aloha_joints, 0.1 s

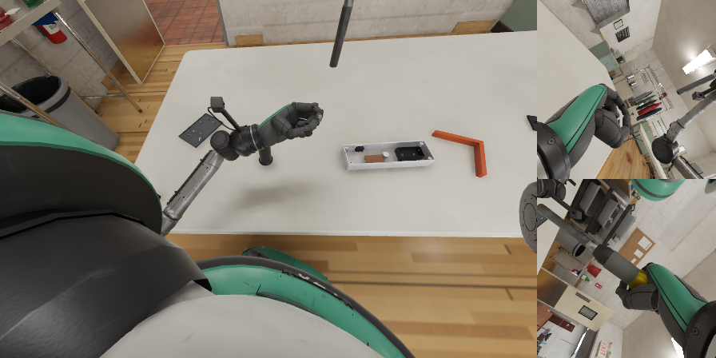R joints 72 12 -30 107 95 -64 -105, 443 121 515, 57 82 -6, -82 57 -7, 0, tips 35 62 103, 20 36 70, 6 35 70, -9 31 65, -22 30 62. L joints -8 21 -2 124 112 -42 18, 408 65 235, -8 -96 26, -100 8 0, 0, tips 18 -39 106, 19 -52 108, 7 -43 70, -10 -41 62, -21 -39 57. Torso joints 228. Base. Head 26 54. Camera 125 32 500, 41 25 -88, 43 -90 -6
[-0.146, 0.370, -0.042, 2.168, 1.947, -0.730, 0.316, 0.00, 0.018, -0.039, 0.106, 0.019, -0.052, 0.108, 0.007, -0.043, 0.070, -0.010, -0.041, 0.062, -0.021, -0.039, 0.057, 1.264, 0.201, -0.516, 1.859, 1.652, -1.116, -1.839, 0.00, 0.035, 0.062, 0.103, 0.020, 0.036, 0.070, 0.006, 0.035, 0.070, -0.009, 0.031, 0.065, -0.022, 0.030, 0.062, 0.228, 0.000, 0.000, 0.000, 0.446, 0.941]

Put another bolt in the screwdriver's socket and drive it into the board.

[-0.147, 0.373, -0.038, 2.171, 1.945, -0.733, 0.309, 0.00, 0.017, -0.041, 0.105, 0.020, -0.051, 0.107, 0.007, -0.043, 0.071, -0.010, -0.041, 0.062, -0.021, -0.039, 0.056, 1.258, 0.216, -0.527, 1.881, 1.622, -1.107, -1.808, 0.00, 0.034, 0.065, 0.102, 0.021, 0.044, 0.056, 0.005, 0.043, 0.058, -0.010, 0.042, 0.055, -0.022, 0.039, 0.048, 0.228, 0.000, 0.000, 0.000, 0.445, 0.941]
